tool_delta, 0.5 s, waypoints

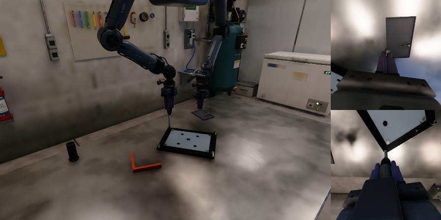R 19 446 1064, 0 100 0, -61 0 -79, 32. L 232 521 1231, -2 100 6, 96 0 26, 5. Base. Camera 608, 0 40 92, 100 1 0

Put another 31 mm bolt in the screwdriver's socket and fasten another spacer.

R500502504500500500490 L494489494508509429495
